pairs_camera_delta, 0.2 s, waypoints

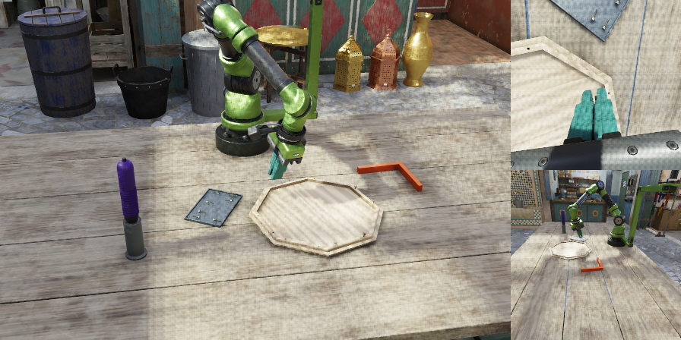R 51 6 1355, -22 70 68, -39 -70 60, 6. Camera 1527, 1 -87 -50

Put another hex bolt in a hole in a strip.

position x=+55 y=-3 z=+11 rotation rx=+6.6 ry=-2.6 rz=-16.1 grip=-6
